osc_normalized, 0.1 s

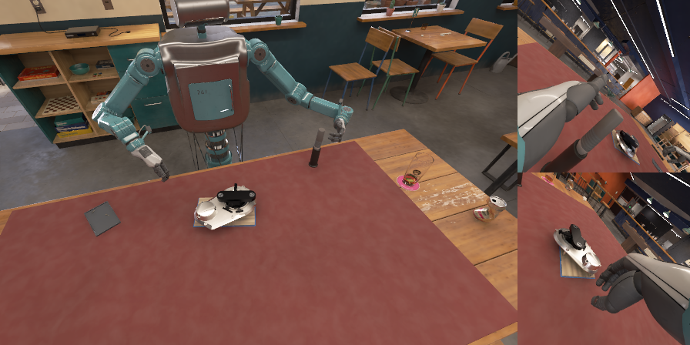R 458 -270 157, 9 10 -99, 83 53 14, 20, tips 15 29 125, 24 64 125, 6 65 125. L 426 454 201, 9 -100 0, -100 -9 0, 0, tips 64 -96 80, 23 -81 105, 5 -84 111. Base. Camera 1205 -101 850, -67 21 -71, 29 96 1

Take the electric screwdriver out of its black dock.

[0.000, 0.000, 0.000, 0.000, 0.000, 0.000, 0.57, 0.000, 0.000, 0.000, 0.000, 0.000, 0.000, 0.000, 0.000, 0.000, -0.004, -0.067, 0.004, 0.000, 0.000, 0.000, 1.00, 0.000, 0.000, 0.000, 0.000, 0.000, 0.000, 0.000, 0.000, 0.000, 0.000, 0.000, 0.000]
